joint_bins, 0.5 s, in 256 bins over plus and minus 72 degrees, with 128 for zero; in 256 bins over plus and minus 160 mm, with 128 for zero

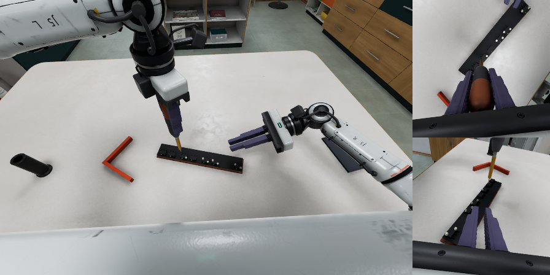R joints 24 48 -35 96 -64 70 -82, 406 -107 77, -8 91 -42, 100 9 2, 13. L joints 97 26 -86 105 -82 95 24, 408 70 197, 0 0 -100, -83 -56 0, 32. Torso joints 327. Base. Camera 141 -4 523, 56 -3 -83, -5 -100 0

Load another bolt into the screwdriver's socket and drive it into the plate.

131 152 131 130 121 141 127 46 124 128 126 129 123 126 75 44 130 128 128 128
